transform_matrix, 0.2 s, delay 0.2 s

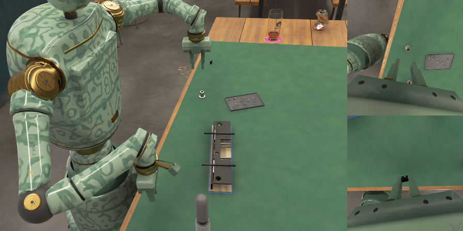R 392 -276 60, 1 1 -100, 20 -98 -1, 18. L 403 325 163, 1 -2 -100, 99 14 0, 31. Base. Camera 691 -845 856, -27 74 -62, 96 27 -9
right matrix: 0.979 0.202 0.006 0.392 0.202 -0.979 0.008 -0.276 0.007 -0.006 -1.000 0.060; gripper: 0.018
left matrix: -0.140 0.990 0.006 0.403 0.990 0.140 -0.018 0.325 -0.018 0.003 -1.000 0.163; gripper: 0.031
base: 0.000 0.000 0.000

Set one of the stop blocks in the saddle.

right matrix: 0.996 -0.056 0.066 0.404 -0.066 -0.987 0.147 -0.230 0.056 -0.151 -0.987 0.099; gripper: 0.000
left matrix: -0.040 0.994 0.103 0.411 0.977 0.060 -0.206 0.263 -0.211 0.092 -0.973 0.178; gripper: 0.035
